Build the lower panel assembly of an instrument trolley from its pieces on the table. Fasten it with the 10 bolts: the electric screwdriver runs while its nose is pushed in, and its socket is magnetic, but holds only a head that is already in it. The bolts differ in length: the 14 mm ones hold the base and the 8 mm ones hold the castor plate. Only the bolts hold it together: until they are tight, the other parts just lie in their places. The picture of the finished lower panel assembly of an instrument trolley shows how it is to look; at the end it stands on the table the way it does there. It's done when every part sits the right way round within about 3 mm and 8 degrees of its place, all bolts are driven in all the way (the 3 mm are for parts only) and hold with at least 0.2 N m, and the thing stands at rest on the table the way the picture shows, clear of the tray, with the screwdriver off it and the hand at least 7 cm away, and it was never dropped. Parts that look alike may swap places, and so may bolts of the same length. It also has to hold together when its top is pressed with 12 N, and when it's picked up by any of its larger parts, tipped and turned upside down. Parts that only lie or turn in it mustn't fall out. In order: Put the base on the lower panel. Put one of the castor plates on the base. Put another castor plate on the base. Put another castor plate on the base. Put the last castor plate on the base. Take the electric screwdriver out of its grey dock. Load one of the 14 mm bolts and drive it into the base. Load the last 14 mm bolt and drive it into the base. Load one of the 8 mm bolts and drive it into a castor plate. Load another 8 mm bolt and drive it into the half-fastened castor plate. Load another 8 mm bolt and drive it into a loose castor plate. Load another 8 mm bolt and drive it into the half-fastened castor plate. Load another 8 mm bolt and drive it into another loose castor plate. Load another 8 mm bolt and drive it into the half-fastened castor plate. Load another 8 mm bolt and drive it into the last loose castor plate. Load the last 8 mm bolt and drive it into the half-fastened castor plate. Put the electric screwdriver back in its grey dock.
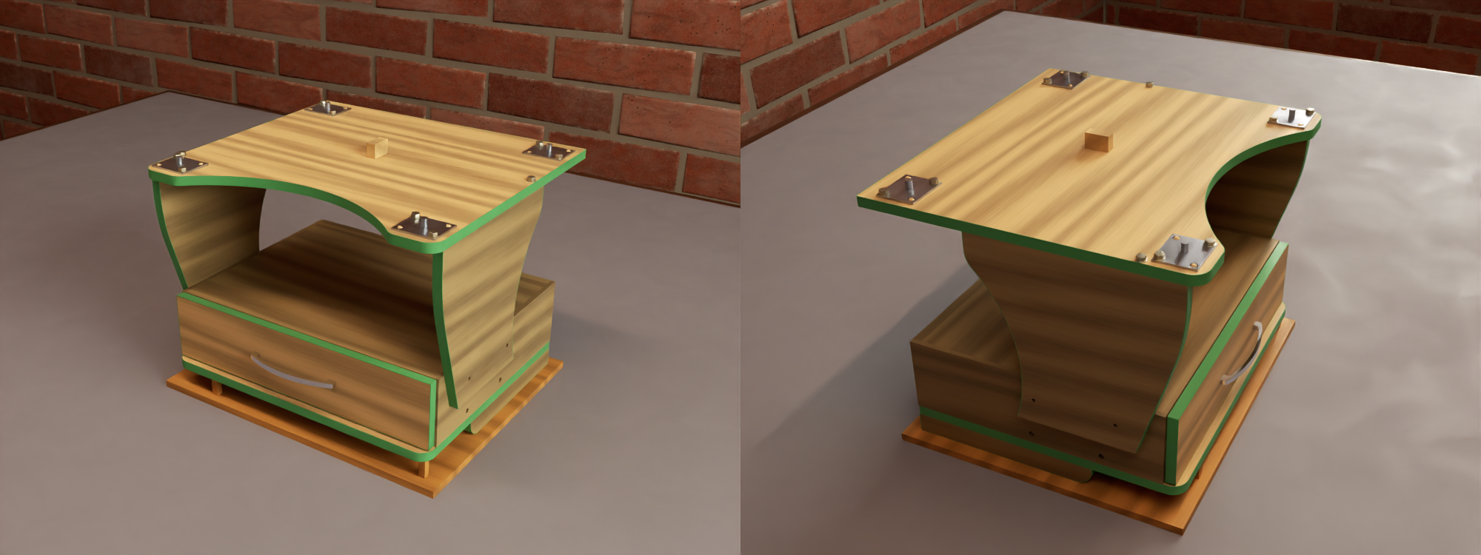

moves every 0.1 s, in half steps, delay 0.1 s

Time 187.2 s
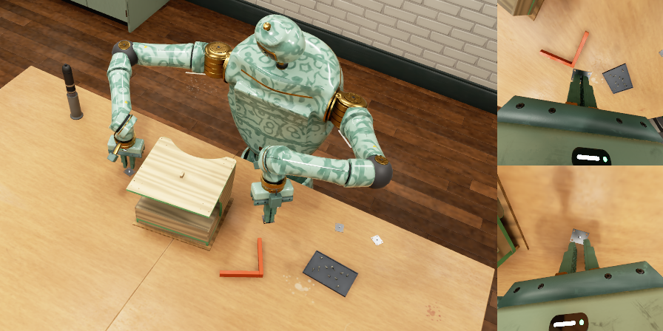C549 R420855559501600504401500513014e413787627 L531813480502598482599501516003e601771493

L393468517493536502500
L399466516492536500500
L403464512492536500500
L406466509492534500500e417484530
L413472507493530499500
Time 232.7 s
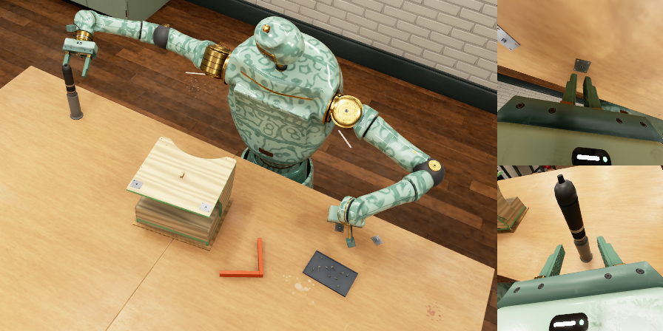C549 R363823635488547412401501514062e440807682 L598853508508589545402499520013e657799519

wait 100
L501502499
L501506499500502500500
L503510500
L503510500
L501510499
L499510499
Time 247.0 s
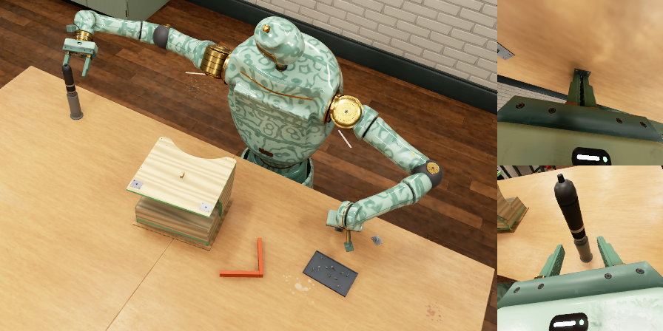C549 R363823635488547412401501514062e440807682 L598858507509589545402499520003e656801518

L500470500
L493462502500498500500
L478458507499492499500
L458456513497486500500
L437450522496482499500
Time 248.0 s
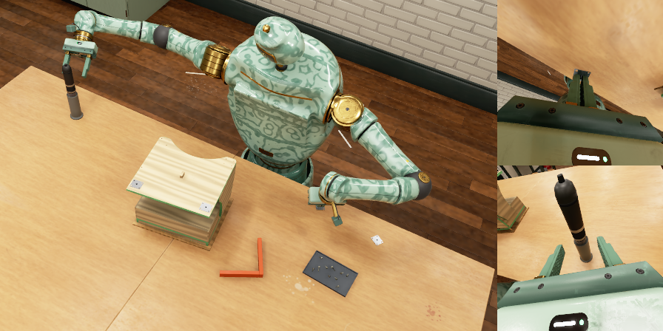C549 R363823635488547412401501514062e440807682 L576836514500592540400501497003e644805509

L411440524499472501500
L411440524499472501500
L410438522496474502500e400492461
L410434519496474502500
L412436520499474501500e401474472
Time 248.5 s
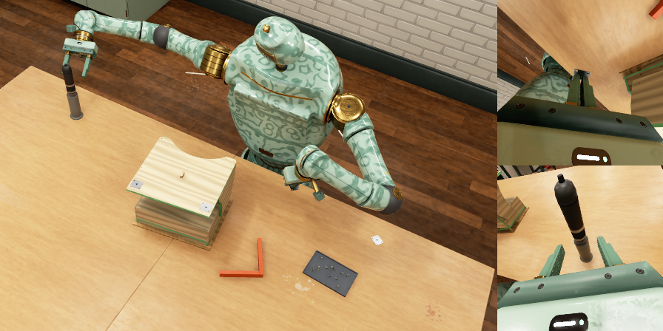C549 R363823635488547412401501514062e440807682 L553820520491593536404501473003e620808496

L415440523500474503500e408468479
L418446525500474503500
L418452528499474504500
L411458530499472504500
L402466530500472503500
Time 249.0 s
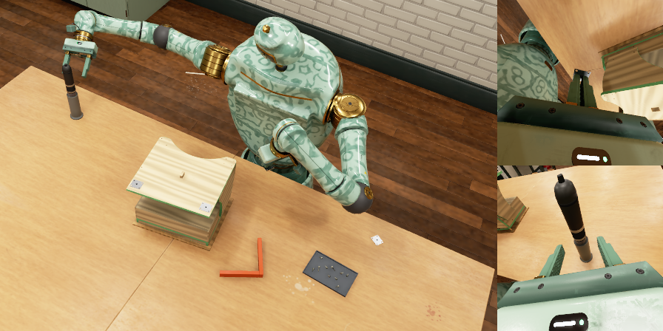C549 R363823635488547412401501514062e440807682 L530805526482593531413500451003e594800492

L397476528500474503500
L396486525499474504500
L398490526500474506500e423484525
L398494526502474504500
L397496528502474504500
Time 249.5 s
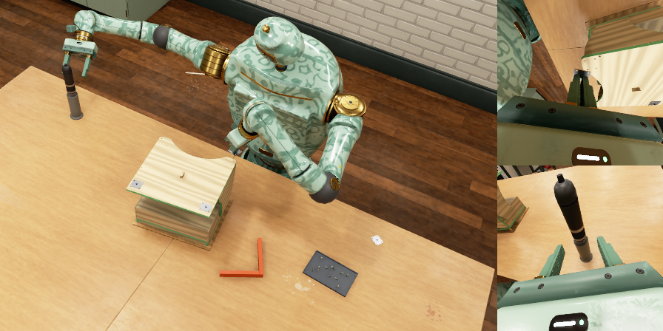C549 R362823635488547412401501514062e440807682 L504799533474593526427498432003e570794496

L397500528502472507500
L397502528502472507500e431492540
L394502528502474507500
L392500530502474507500e437478549
L392500530503474508500e442472550
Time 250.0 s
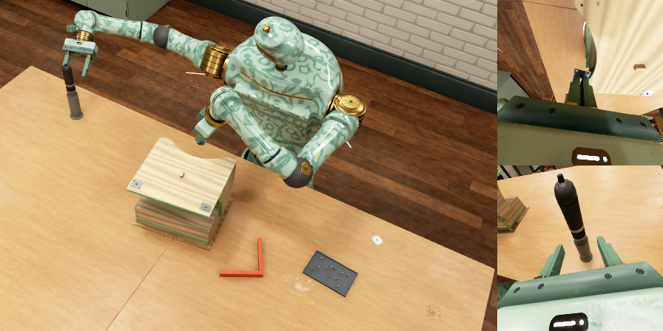C549 R363823635488547412401501514062e440807682 L477799541465591521445498416003e550791507

L396500525503474508500e449470551
L412504517505478507500e457474545
L437510510503484506500
L463518505500490506500
L484522499
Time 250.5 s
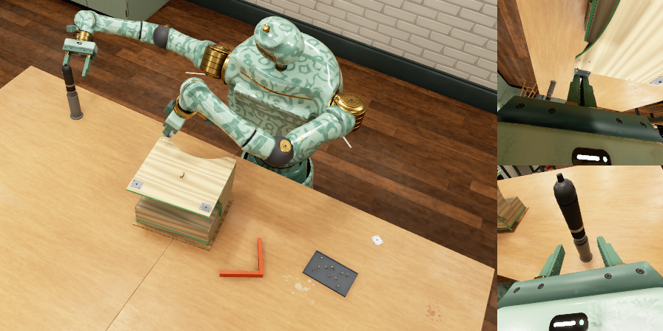C549 R362823635488547412401501514062e440807682 L453800548458589516463499407003e538784519

L496522496
L500516497
hold
L503502500
hold
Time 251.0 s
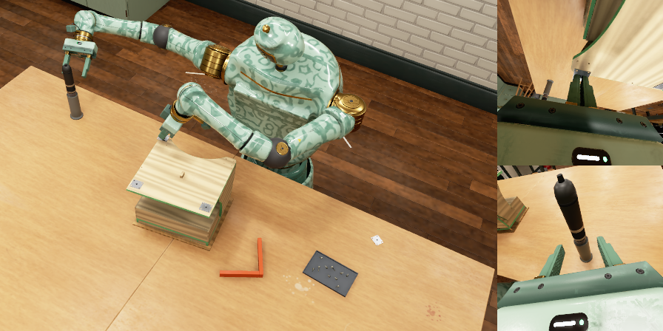C549 R362823635488547412401501514062e440807682 L451804548456589515465498406003e537787520

hold
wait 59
L501502501
L501506501
L500510500501500499500
L500514500
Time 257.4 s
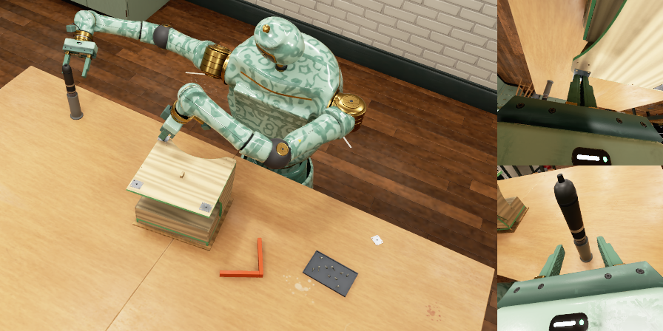C549 R362823635488547412401501514062e440807682 L451805548456589515465498406003e537788520

L501514501
L503510503
L501506501
L501504501
L501504501
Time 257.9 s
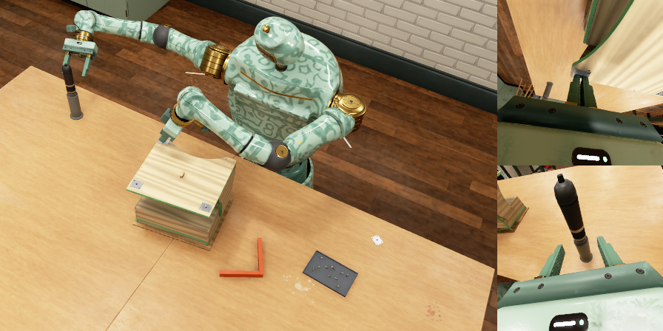C549 R362823635488547412401501514062e440807682 L451808548457589515465499406003e537790520

hold
hold
hold
hold
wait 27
L500500500500500500515
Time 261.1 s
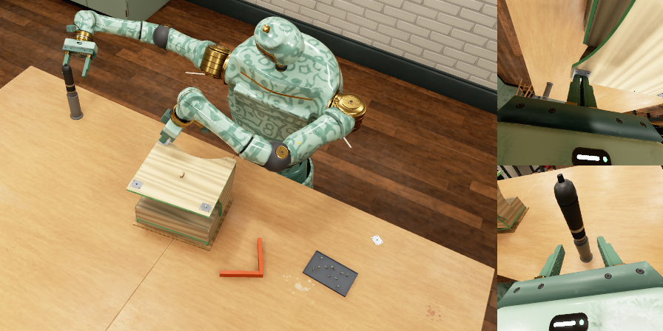C549 R362823635488547412401501514062e440807682 L451809548457589515465499406003e537790519

L500500500500500500510
hold
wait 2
L501494501
L501490499
L501482499
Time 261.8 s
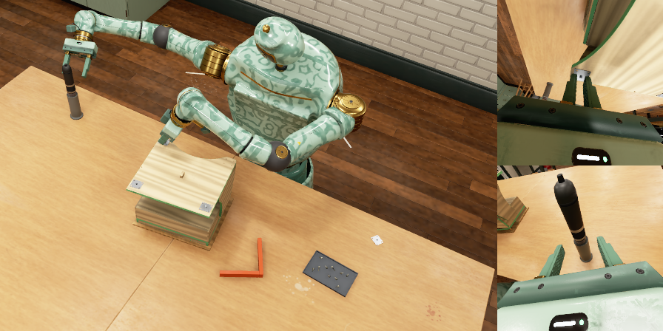C549 R362823635488547412401501514062e440807682 L451809548457589515465499406013e537790520

L504472498
L518470495500502500500
L540476488499504499500
L567484480497508497500
L589492473497510497500
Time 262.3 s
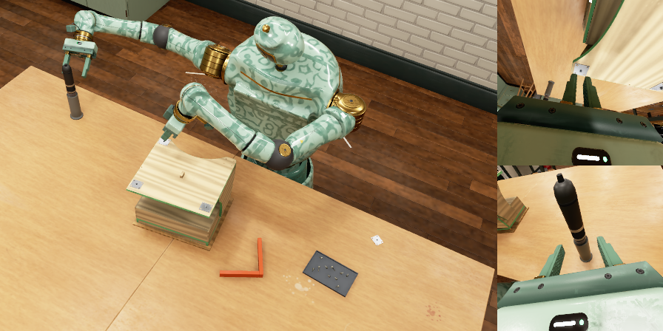C549 R362823635488547412401501514062e440807682 L455803546457589515464499407013e540787517

L603496469497512497500
L607500468496512496500
L608500470497512494500
L609500472497512494500
L606502472497512494500
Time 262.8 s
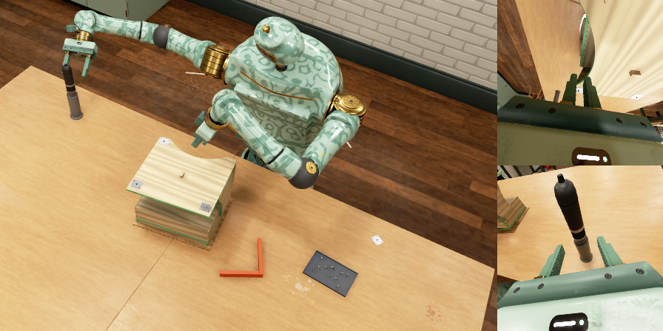C549 R362823635489547412401501513062e440807682 L480802539461590516455496411013e558789502

L602506474497512494500
L601508475497512494500
L606508475498512493500
L608512473498512496500
L608520473498512496500
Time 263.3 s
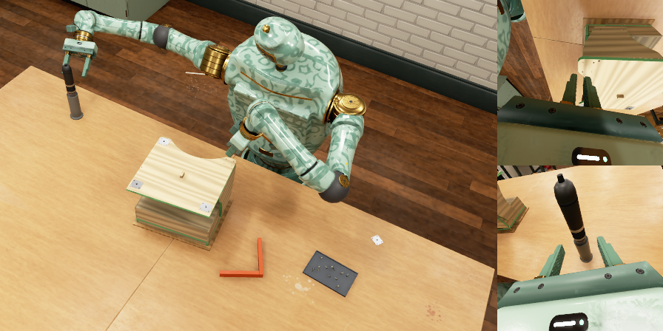C549 R362823635489547412401501513062e440807682 L507803531465592517446495416013e580791493

L603528472497512494500
L596530471497512494500
L595534470498512496500
L598538472498514496500
L598540472498514496500
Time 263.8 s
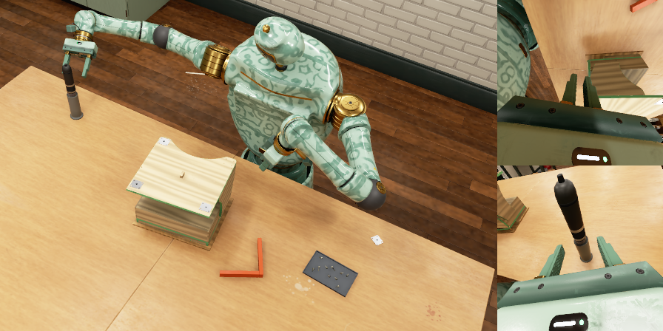C549 R362823635489547412401501513062e440807682 L533810524469593519437495422013e608796492

L596540471497512494500
L596540471497512494500
L599538471498514496500
L603538472498514496500
L602538471498512496500
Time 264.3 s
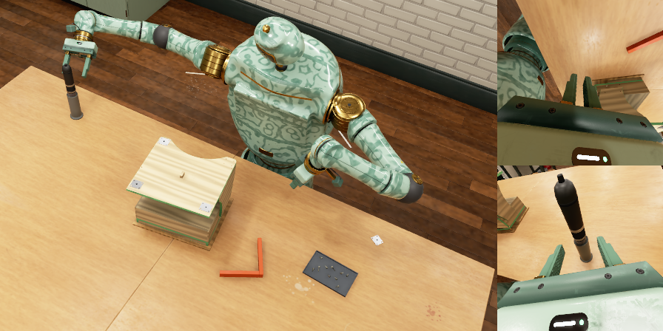C549 R362823635489547412401501513062e440807682 L559820516474595520428495431013e639798503

L602538471498512496500
L603536469498512496500
L602532471498512496500
L598532472498512496500
L596534474498512496500
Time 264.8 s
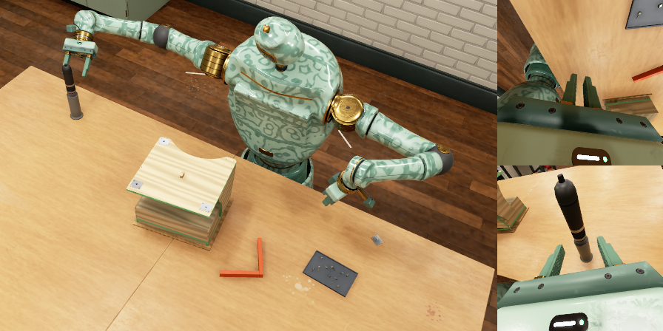C549 R363823635488547412401501513062e440807682 L585830508479595522421497439013e663788525

L598536472498512496500
L598536472498512496500
L596536471497512497500
L595536473497512497500
L592534473498512496500
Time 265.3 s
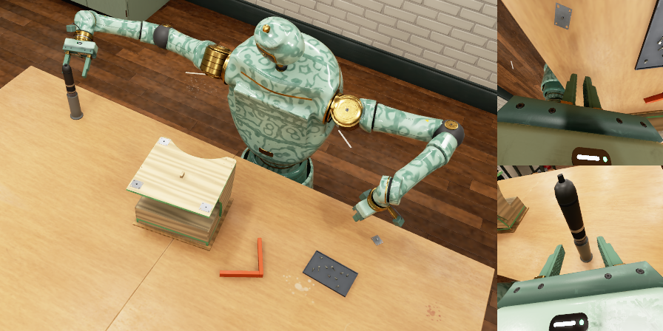C549 R363823635488547412401501514062e440807682 L611840501484596523414498448013e670777540

L574534478498510496500e503496508
L552536485498506496500
L525538493499504499500
L510538498
L501530501
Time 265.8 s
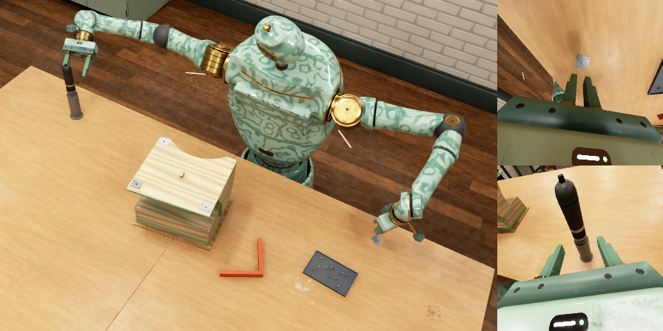C549 R363823635488547412401501513062e440807682 L627849496487596523411499455013e671775543

L499518501
L499508501
hold
hold
hold
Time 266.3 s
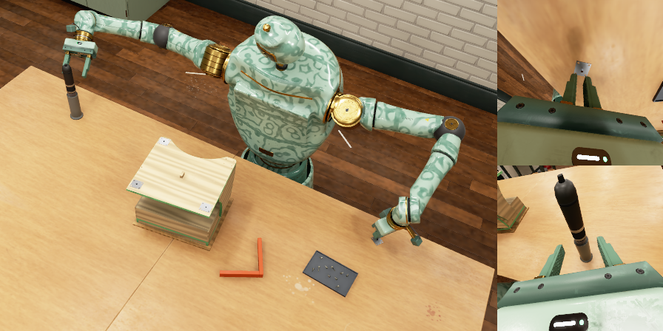C549 R363823635488547412401501514062e440807682 L628854496488596523411499455013e670776542

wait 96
L501502499
L500504497
L501508499
L500510500
L501510501
L501510501
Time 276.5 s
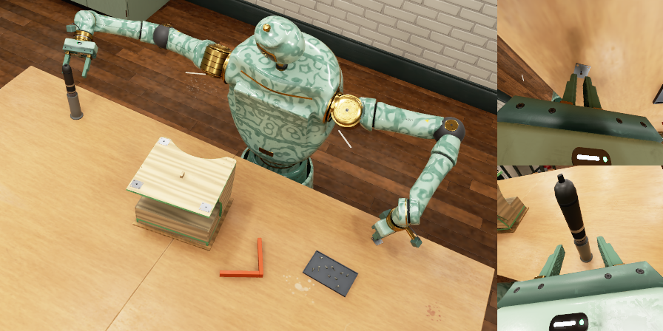C549 R363823635488547412401501514062e440807682 L628856496488596523411499455013e670777541

L500510500
L500510500
L500508500
hold
L500502500
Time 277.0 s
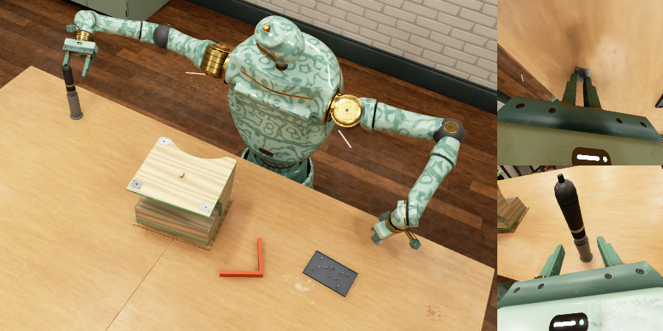C549 R363823635488547412401501514062e440807682 L628858496488596523411499455013e670777540

L500502500
hold
L501502501
L501504501
L500500500500500500487
hold
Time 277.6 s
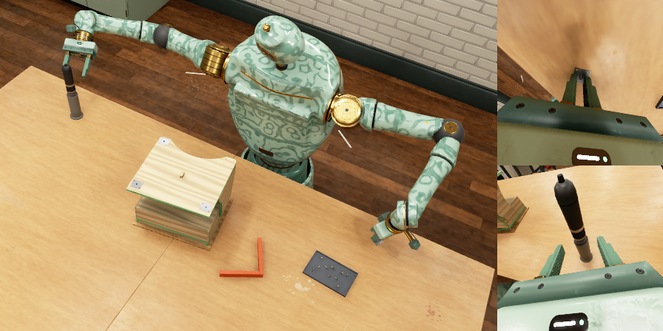C549 R362823635488547412401501514062e440807682 L628859496488597523411499455013e670778540

hold
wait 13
L500498500
L499494501
L499484501
L499470501
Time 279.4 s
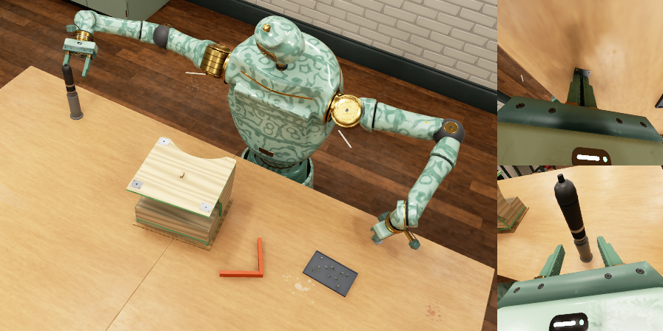C549 R363823635488547412401501514062e440807682 L627858496488596523411499455003e670777540

L494462503
L478460507500496500500
L460460512500492500500
L437458519500488500500
L422454524500486500500
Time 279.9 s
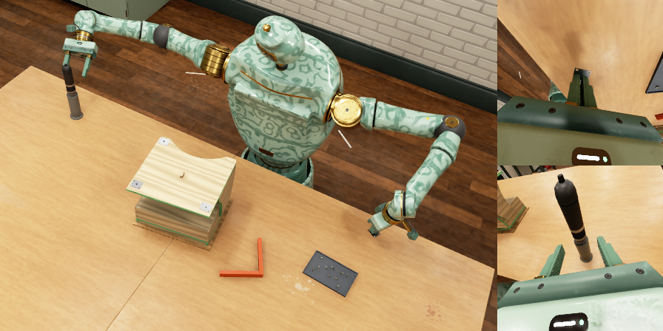C549 R363823635488547412401501514062e440807682 L621848497487597522412499452003e670775542

L411452524500484500500
L406452523500482500500
L406454523500484500500
L406454523501484501500
L406454523501484501500
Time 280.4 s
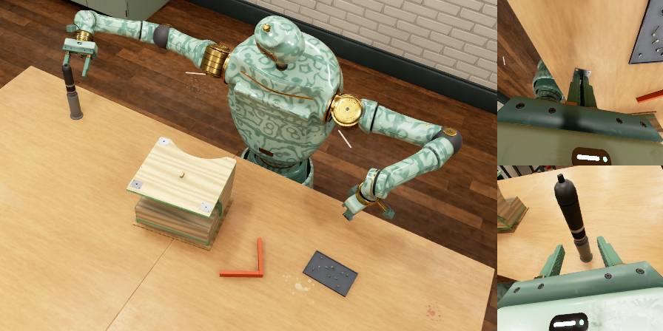C549 R363823635488547412401501514062e440807682 L598836504485597519420500439003e668781535

L405454525499484501500
L404452526499484501500e435552414
L401448526501482501500
L403448523501484501500
L406450523501484501500
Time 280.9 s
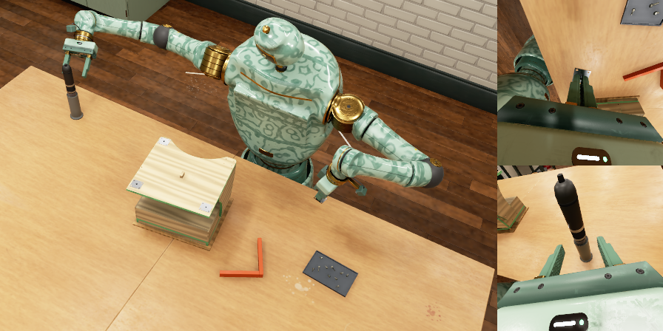C549 R362823635488547412401501514062e440808682 L573823510482597516431499428003e653794514

L411454524501484501500
L413456524501486501500
L413458524500486503500
L409460523499484501500
L402464525499484501500
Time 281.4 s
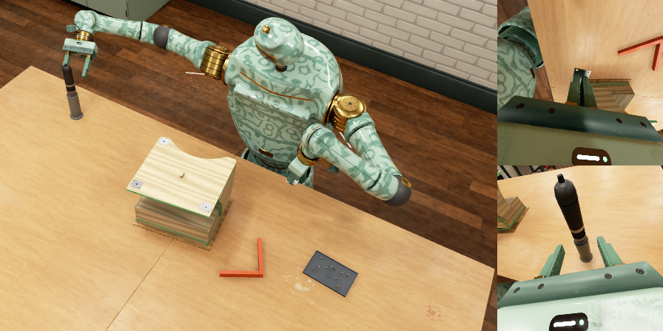C549 R363823635488547412401501514062e440808682 L549811516480597513442499419003e625795496

L398468526500484503500
L404474526500484503500
L409478526500484503500
L406478526500484503500
L404480526502484504500
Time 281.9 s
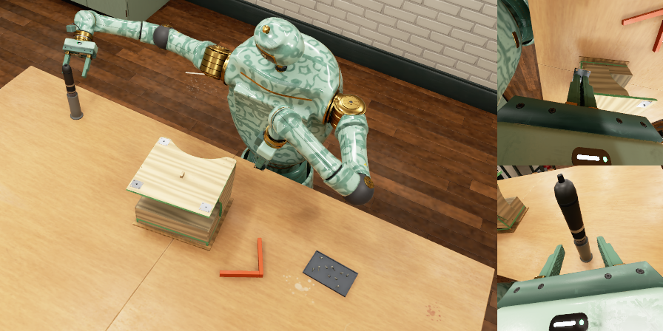C549 R363823635488547412401501514062e440808682 L524804523478597510455499411003e595789491

L406482526502484504500
L416488524500486503500e419492524
L440500516500490503500
L467510510
L487520502
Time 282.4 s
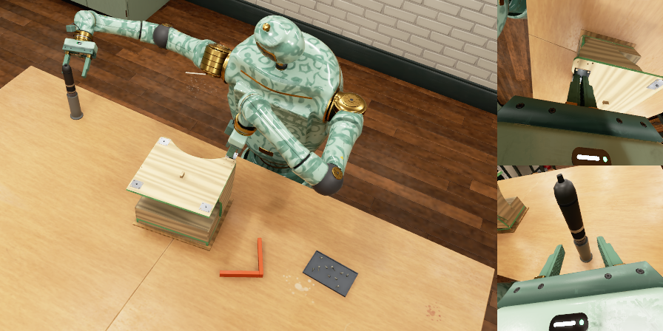C549 R362823635488547412401501514062e441807682 L504801529475597508466499406003e572785495

L499520501
L503516500
L503508500
hold
L500500500
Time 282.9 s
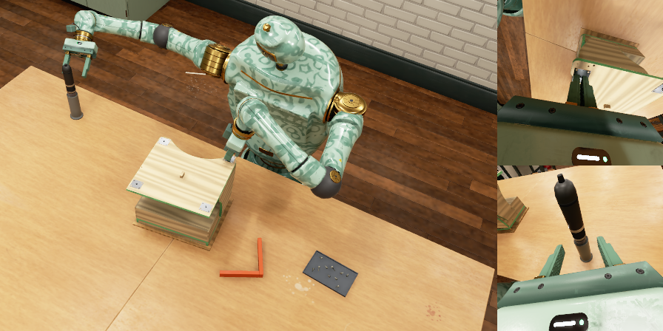C549 R363823635488547412401501514062e440807682 L503805529475596508466499406003e572789496

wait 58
L500502500
L500504500
L500510500
L501514501
L500512503
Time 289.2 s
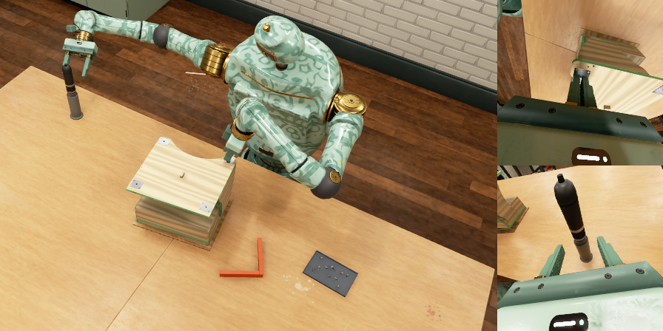C549 R362823635488547412401501514062e440807682 L503806529475596508466499406003e572790496

L500508503
L500506503
L501506501
L501504501
hold
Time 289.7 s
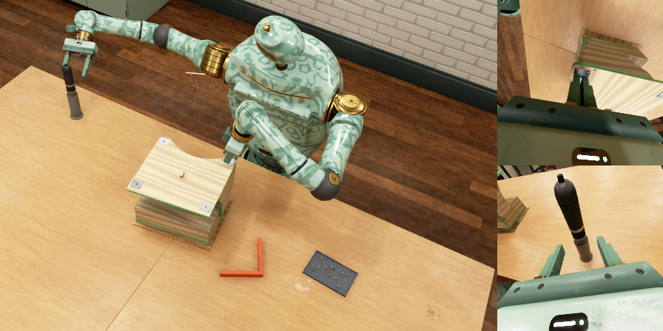C549 R362823635488547412401501514062e440807682 L502809529475596508466499406003e572792496

hold
hold
hold
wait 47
L501500501500498500514
L501500501500498500510
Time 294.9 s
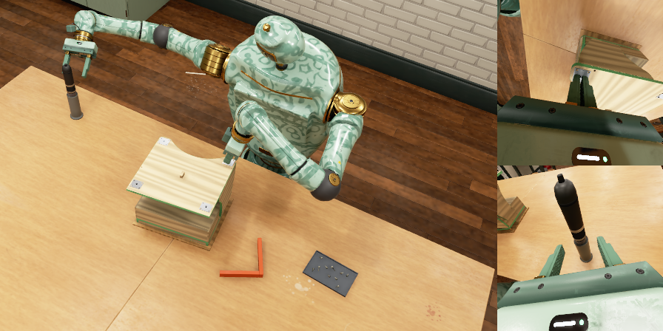C549 R362823635488547412401501514062e440807682 L502809529475596508466499406003e572792496

L500498500
L500494500
L501490501
L501480501500502500500
L504470498499504499500
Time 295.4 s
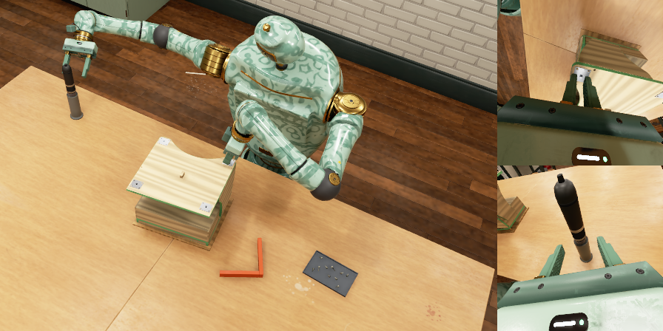C549 R362823635488547412401501514062e440807682 L503808530475596508466499406013e572791496

L512472492496512499503
L525482485492524500497
L542494471487544502500
L556504459483562501500
L568512448479576500500
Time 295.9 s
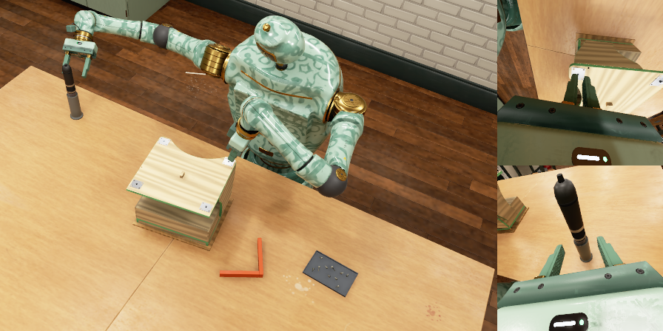C549 R362823635488547412401501514062e440807682 L507803526476597507449494414010e577786494

L575518447477584498500
L574524445479588497500
L570530447480588498500
L567536447480586498500
L568538446480588498500
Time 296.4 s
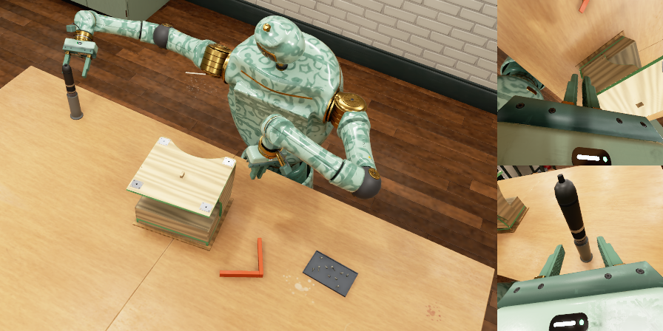C549 R363823635488547412401501513062e440807682 L525809512481598505405483474010e600782491

L570538447483588498500
L572540447484590497500
L572542450484590497500
L571542448484590497500
L572540450486590495500
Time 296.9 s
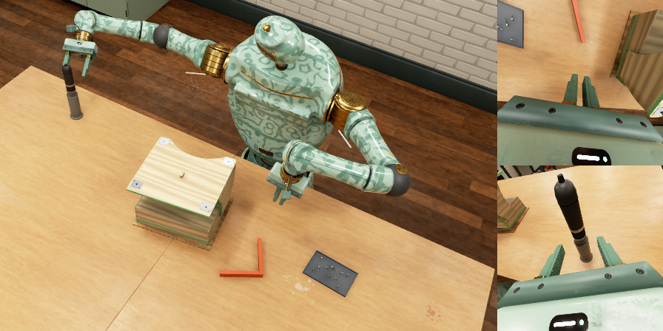C549 R363823635488547412401501513062e440807682 L543820499486599503417486554010e622782495

L572540450487590494500
L574542451487592494500
L574542451490592493500
L575542449493592493500
L575542447493590493500
